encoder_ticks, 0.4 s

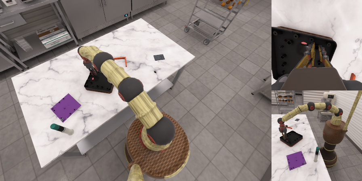R joints -2 67 15 40 0 58 -55, 842 30 47, 0 0 -100, 84 -54 0, 14. Torso joints 263. Base. Camera 33 150 976, 37 -30 -88, -62 -78 0
2024,2809,2220,2500,2048,2708,1422,14,263,0,0,2048

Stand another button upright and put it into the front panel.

2027,2805,2224,2505,2050,2704,1418,8,263,0,0,2048
